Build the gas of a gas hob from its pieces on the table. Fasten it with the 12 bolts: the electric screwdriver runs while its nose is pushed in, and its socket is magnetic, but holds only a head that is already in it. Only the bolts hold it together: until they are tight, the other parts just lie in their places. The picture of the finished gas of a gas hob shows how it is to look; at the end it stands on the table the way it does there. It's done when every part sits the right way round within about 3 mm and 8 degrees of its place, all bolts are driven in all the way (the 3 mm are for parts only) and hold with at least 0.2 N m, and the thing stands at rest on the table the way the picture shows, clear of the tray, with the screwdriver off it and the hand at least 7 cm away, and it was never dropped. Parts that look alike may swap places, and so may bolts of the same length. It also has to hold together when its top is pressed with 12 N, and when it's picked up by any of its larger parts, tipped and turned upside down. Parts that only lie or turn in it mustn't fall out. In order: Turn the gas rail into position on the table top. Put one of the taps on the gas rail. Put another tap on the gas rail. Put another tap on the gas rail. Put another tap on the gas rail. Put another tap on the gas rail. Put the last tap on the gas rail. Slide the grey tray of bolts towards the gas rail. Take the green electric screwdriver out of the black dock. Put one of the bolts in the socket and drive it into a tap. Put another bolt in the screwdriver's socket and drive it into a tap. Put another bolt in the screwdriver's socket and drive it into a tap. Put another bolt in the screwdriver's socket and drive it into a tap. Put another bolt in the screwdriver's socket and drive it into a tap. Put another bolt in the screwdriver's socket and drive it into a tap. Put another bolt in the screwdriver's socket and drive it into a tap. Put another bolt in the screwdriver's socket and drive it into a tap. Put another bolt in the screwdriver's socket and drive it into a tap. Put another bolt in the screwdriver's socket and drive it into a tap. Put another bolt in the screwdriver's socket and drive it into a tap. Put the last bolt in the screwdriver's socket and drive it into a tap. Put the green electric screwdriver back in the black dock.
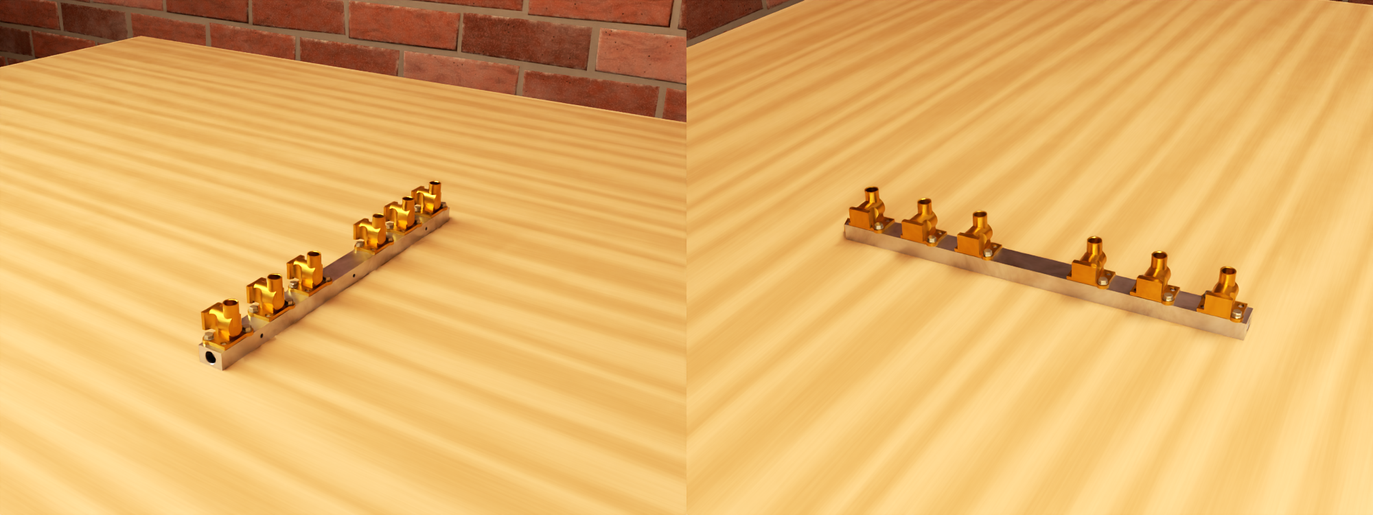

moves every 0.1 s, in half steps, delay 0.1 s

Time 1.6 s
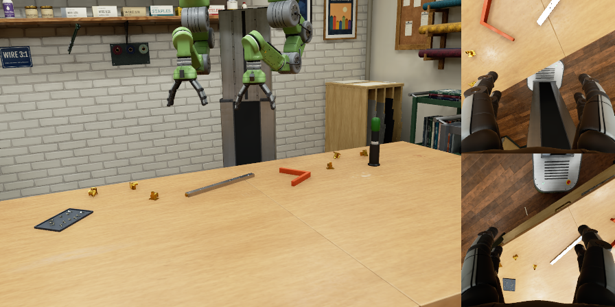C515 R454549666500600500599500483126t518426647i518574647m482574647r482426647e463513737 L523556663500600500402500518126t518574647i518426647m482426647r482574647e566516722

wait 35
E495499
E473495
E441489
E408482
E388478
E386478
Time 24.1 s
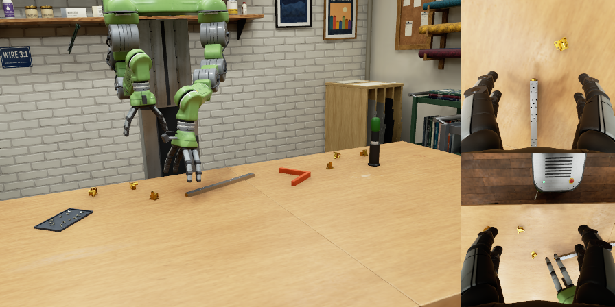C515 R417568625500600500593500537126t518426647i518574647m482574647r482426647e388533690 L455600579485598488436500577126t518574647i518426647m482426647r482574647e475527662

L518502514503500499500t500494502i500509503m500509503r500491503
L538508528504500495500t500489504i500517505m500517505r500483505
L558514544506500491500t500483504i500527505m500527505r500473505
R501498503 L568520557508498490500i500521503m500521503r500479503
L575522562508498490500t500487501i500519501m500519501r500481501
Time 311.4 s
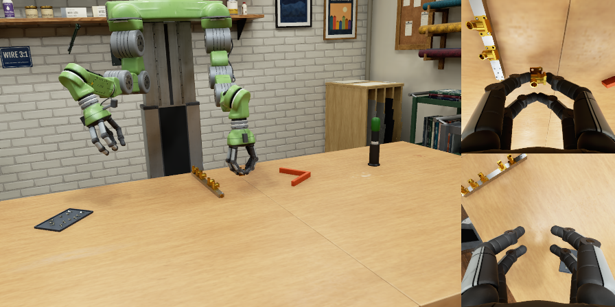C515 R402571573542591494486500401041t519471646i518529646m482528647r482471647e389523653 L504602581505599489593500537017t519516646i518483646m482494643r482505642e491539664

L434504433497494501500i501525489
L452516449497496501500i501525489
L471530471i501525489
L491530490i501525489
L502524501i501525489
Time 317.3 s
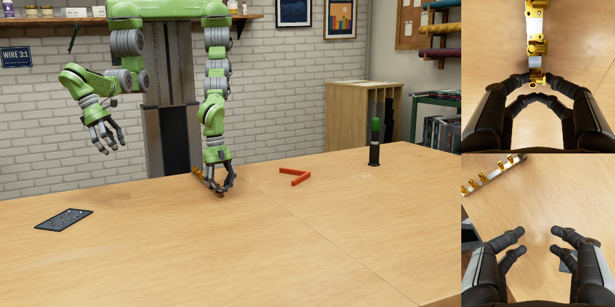C515 R402572573542591494486500401041t519471646i518529646m482528647r482471647e389523653 L489612572510599488592496539015t519515646i518484646m482494643r482505642e485536657

L500502506497498503500i501524489
L500506504i501524489
L500508504i501524489
Li501524489
Li501524489
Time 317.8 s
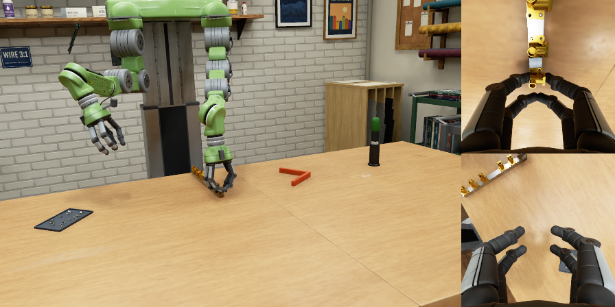C515 R402571573542591494486500401041t519471646i518529646m482528647r482471647e389523653 L489613573508599486592498539015t519515646i518484646m482494643r482505642e485537659

Li501524489
Li501524489
L500506504498500499500i501524489
Li501524489
Li501524489
Li501524489
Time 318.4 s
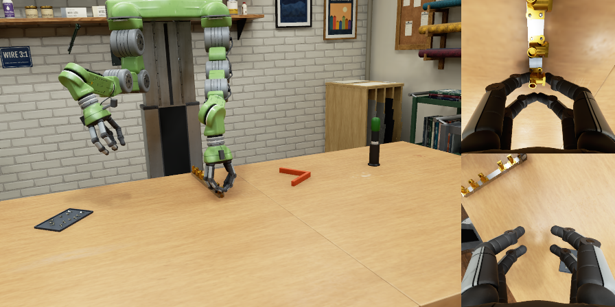C515 R402571573542591494486500401041t519471646i518529646m482528647r482471647e389523653 L489613573508599485592498539015t519515646i518484646m482494643r482505642e485538659

Li501524489
Li501524489
Li501524489
Li501524489
Li501524489
Li501524489
Li501524489
Li501524489
Li501524489
Li501524489
Li501524489
Li501524489
Li501524489
Li501524489
Li501524489
Li501524489
Li501524489
Li501524489
Li501524489
Li501524489
Li501524489
Li501524489
Li501524489
Li501524489
Li501524489
Li501524489
Li501524489
Li501524489
Li501524489
Li501524489
Li501524489
Li501524489
Li501524489
Li501524489
Li501524489
Li501524489
Lt499485493i501523489
Lt500492498i501512496m500506498r500495498
Lt501500500i500500501m500500501r500500501
Lt501501500i500499500m500499500r500501500
Lt500502500i500498500m500498500r500502500
Lt500503500i500496500m500497500r500503500
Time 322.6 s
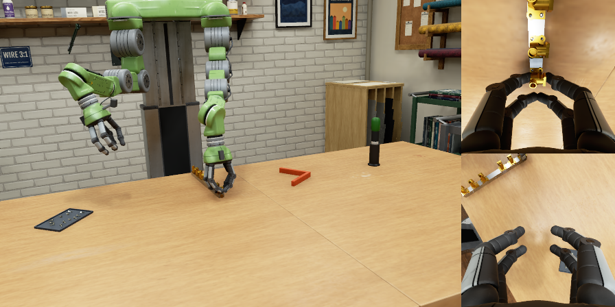C515 R402572573542591494486500401041t519471646i518529646m482528647r482471647e389523653 L489613573508599485592498539016t519516646i518485646m482493643r482505643e485538659

Lt500503500i500494501m500496500r500504500
Lt500509500i500487501m500487502r500515502
Lt500510500i500484501m500483503r500519503
Li500490500m500485503r500517503
Li500497500m500490501
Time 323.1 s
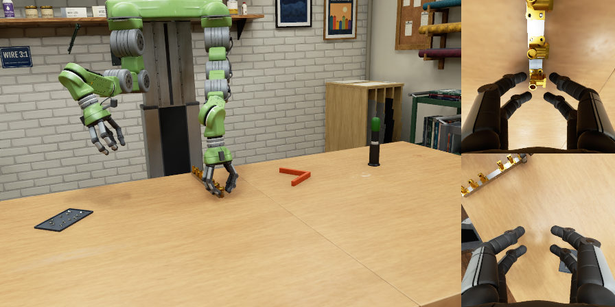C515 R402572573542591494486500401041t519471646i518529646m482528647r482471647e389523653 L489614573508599485592498539042t519527646i518470647m482477646r482523645e485538659

Lm500495501r500505501
Lr500503501
L501490503i500501500
L501478503m500499500
L501458503e501500503
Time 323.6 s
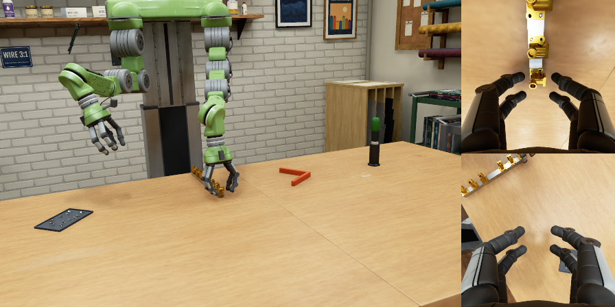C515 R402572573542591494486500401041t519471646i518529646m482528647r482471647e389523653 L489613573508599485592498539042t519528646i518470647m482472647r482528647e485538659

L500442504
L500438504
L500442504
L503456503
L504470501
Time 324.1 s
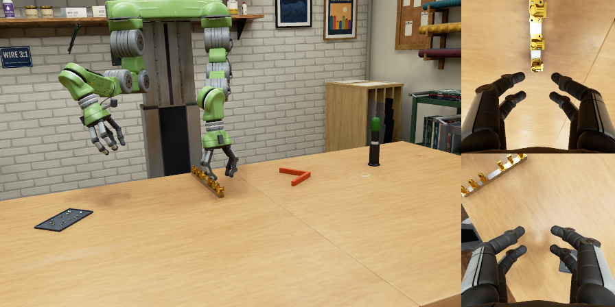C515 R402571573542591494486500401041t519471646i518529646m482528647r482471647e389524653 L489599573509598485592498539042t519528646i518471647m482471647r482529647e485537661

L503482503
hold
hold
L501500503
hold
hold
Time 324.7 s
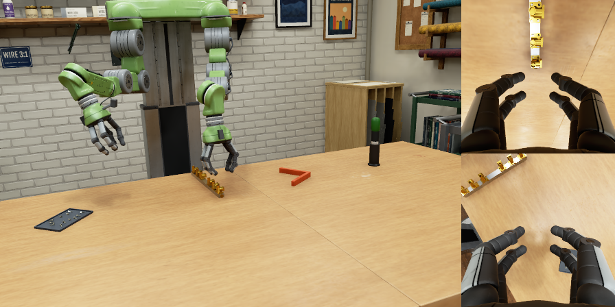C515 R402572573542591494486500401041t519471646i518529646m482528647r482471647e389524653 L489596573509599485592498539042t519528646i518471647m482471647r482529647e485536661

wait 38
B500497500
B500489500
B500478500
B499467500
B499458499
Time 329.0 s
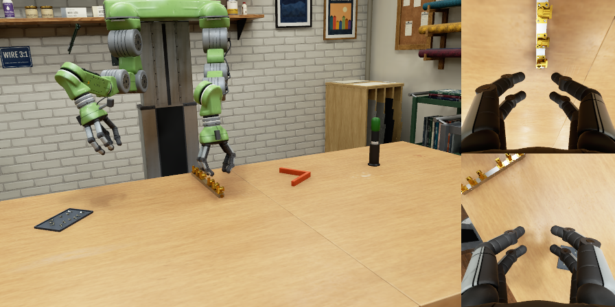C515 R397571572541591494486499401041t519471646i518529646m482528647r482471647e385524651 L485596572508599485592499539042t519528646i518471647m482471647r482529647e481536659

B499451499
B499445499
B499442500
B500442500
B500445500
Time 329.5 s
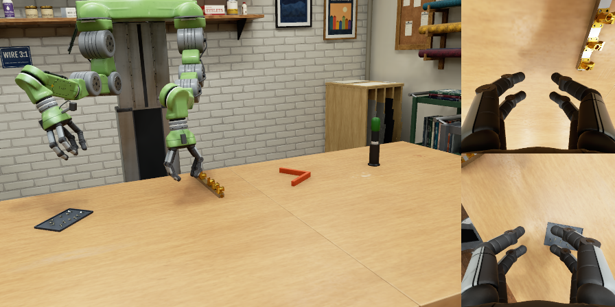C515 R370572562542591494486500401041t519471646i518529646m482528647r482471647e360524642 L458596561509599485592498539042t519528646i518471647m482471647r482529647e456536650

B499449499
B499454499
B499462500
B500472500
B500484500
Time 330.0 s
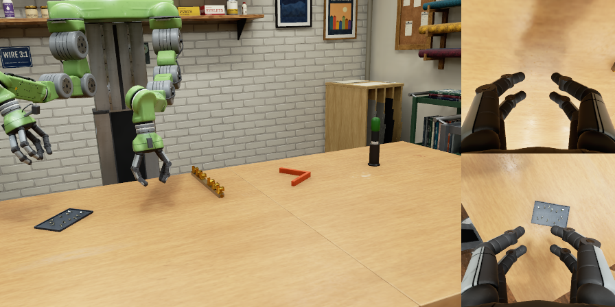C515 R346572552542590494486500401041t519471646i518529646m482528647r482471647e334524632 L433596552509598485592498539042t519528646i518471647m482471647r482529647e430536640

hold
hold
hold
hold
hold
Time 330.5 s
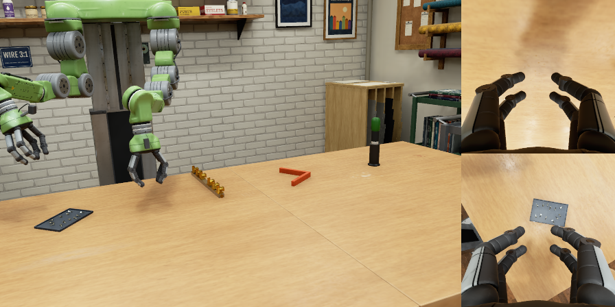C515 R346571552542591494486500401041t519471646i518529646m482528647r482471647e333524632 L434596552508599485592498539042t519528646i518471647m482471647r482529647e429536639

hold
hold
hold
hold
hold
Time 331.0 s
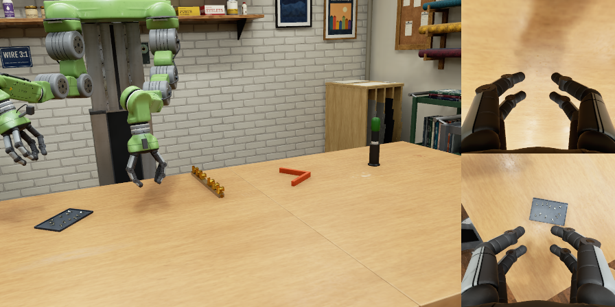C515 R345572552542591494486500401041t519471646i518529646m482528647r482471647e332524632 L433596552508599485592498539042t519528646i518471647m482471647r482529647e429536639

hold
Rt500499500i500502500m500502500r500498500
R505506498501502503500t500496500i500504500m500505500r500496500
R516514491503502508500t500499500i500501500m500502500r500499500e507516483
R531528482508504514500t500494500i500506500m500506500r500494500e514528469 Le501498498
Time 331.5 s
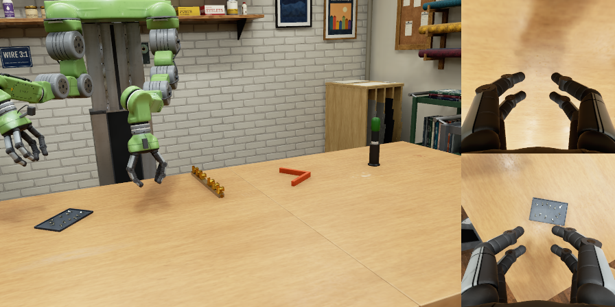C515 R346573551541591494485500401046t519469646i518531646m482531647r482469647e333524631 L433596552509599485592498539042t519528646i518471647m482471647r482529647e429536639

R543542474510508519500t500499500i500502500m500501500r500498500
R551550464512510524500t500493500i500507500m500506500r500493500
R553560458513510527500t500499500i500501500m500501500r500499500
R554560457513510527500t500494500i500506500m500507500r500494500
R553560463511510526500t500499500i500501500m500502500r500499500
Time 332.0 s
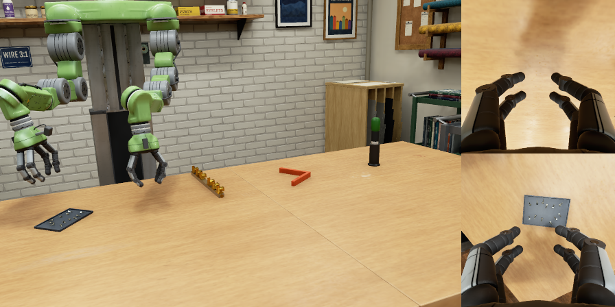C515 R357586543523597503478509403055t519464646i518536646m482535647r482464647e339528620 L433596552509598485592498539042t519528646i518471647m482471647r482529647e429536639

R548552470510510523500t500494500i500507500m500507500r500493500
R542544476507508520500t500499500i500501500m500501500r500499500
R533530483505506515500t500494500i500506500m500506500r500494500e531502460
R521520489503504510500t500490500i500510500m500510500r500490500 Le500498496
R510510495t500485500i500516500m500515500r500484500
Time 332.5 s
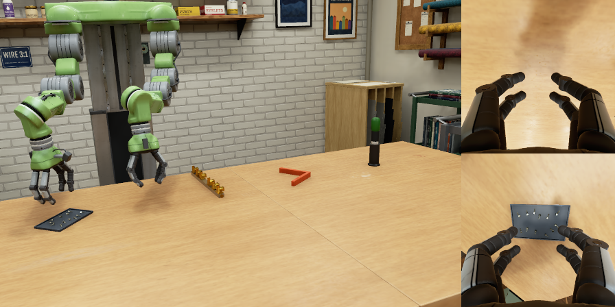C515 R367598535506599512469513406067t519458646i518541646m482542647r482459647e349526605 L433596552509598485592498539042t519528646i518471647m482471647r482529647e429536639

Rt500483500i500518500m500518500r500482500
R500502504497500501500t500482500i500518500m500518500r500482500
Rt500484500i500517500m500517500r500483500
Ri500511500
R501498503500500500500
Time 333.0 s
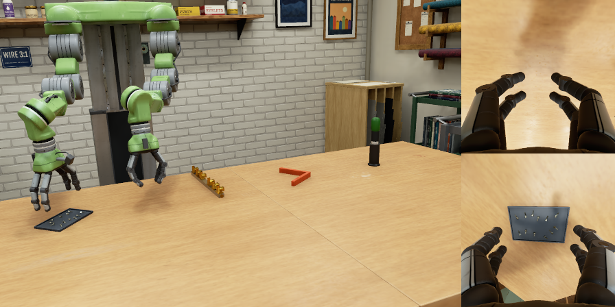C515 R368599535504599511469512406121t519431647i518568647m482569647r482431647e350526603 L433596552508599485592498539042t519528646i518471647m482471647r482529647e429536639

hold
hold
hold
hold
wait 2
R501510503
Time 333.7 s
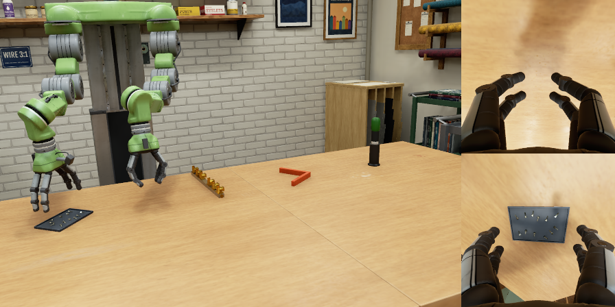C515 R368599535504599512469512406126t519429647i518571647m482571647r482428647e350526603 L433596552508599485592498539042t519528646i518471647m482471647r482529647e429536639

R500524500500502500500e500522494
R500540500 Le501498496
R499548497500502500500
R501540498
R501536503498502499500
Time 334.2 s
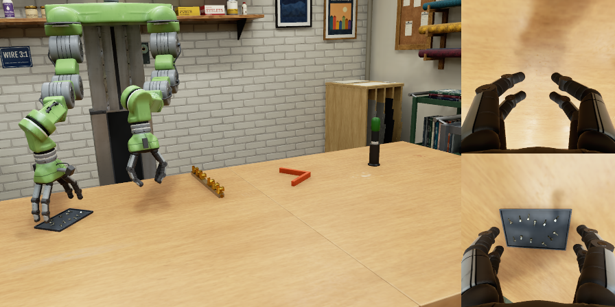C515 R368608534504599512467513406126t519429647i518571647m482571647r482428647e350530601 L433596552508599485592498539042t519528646i518471647m482471647r482529647e429536639

R501528503
R499524504
R499522504
R501518503
R502512505
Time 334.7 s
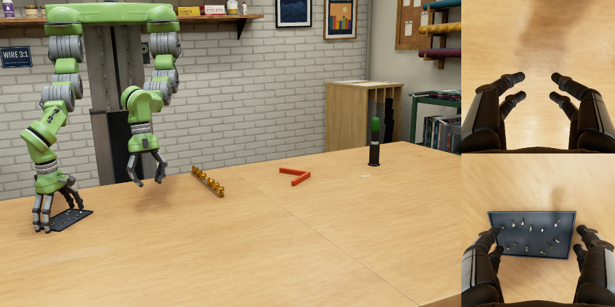C515 R367615533504599510467511406126t519429647i518571647m482571647r482428647e350533600 L433596552508598485592498539042t519528646i518471647m482471647r482529647e429536639

R502512507
R505510519
R510510534
R513508548m500497500e501524535
R517506560i500495502
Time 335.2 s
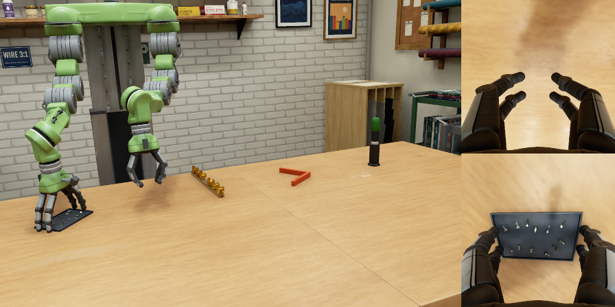C515 R369616536504600509466510406126t519429647i518577644m482577645r482428647e351535604 L433596552508599485592498539042t519528646i518471647m482471647r482529647e429536639

R520504568i500490504m500489503
R522502571i500486505m500486505
R522502569i500484506m500484506
R522502564i500482506m500483506
R523504563i500482506m500483506
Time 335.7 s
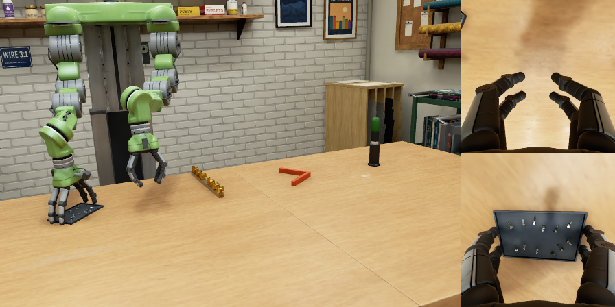C515 R373616550505599509467510406126t519429647i518578644m482577644r482429647e350541617 L433596552508599485592498539042t519528646i518471647m482471647r482529647e429536639

R526506564i500483506m500483506
R526504564i500483505m500483506
R524502565i500482505m500483506e500514539
R521502566m500483505
R521504566i500485504
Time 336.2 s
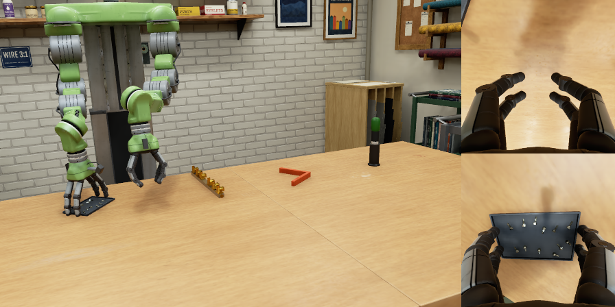C515 R379615564504600509467510406126t519429647i518571646m482572646r482429647e350544630 L433596552508599485592498539042t519528646i518471647m482471647r482529647e429536639

R522506564m500484504
R522508564
R519508557i500488503
R515506544i500489503
R508498524
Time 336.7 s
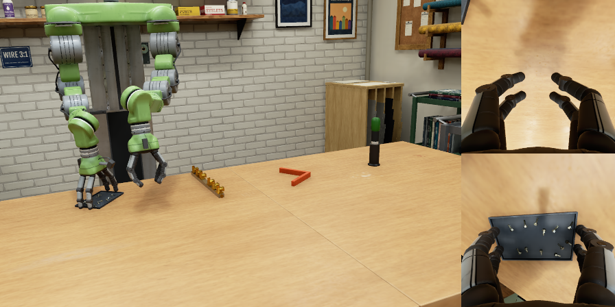C515 R383615576504600508467509406123t519429647i518569647m482571647r482428647e349545641 L433596552508599485592498539042t519528646i518471647m482471647r482529647e429536639

R501486509i500490503
R497468501i500491502m500488503
R496450499i500495501
R497440501i500505499m500502500
R497436501502500501500i500510498m500510498
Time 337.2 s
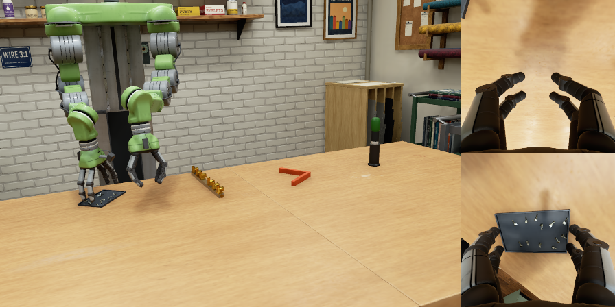C515 R383608577505599511467512406115t519429647i518560650m482558650r482429647e348543641 L433596552508599485592498539042t519528646i518471647m482471647r482529647e429536639

R499446502i500510497m500512497
R499460502e503492493
R502478501
R502490501m500502499
hold
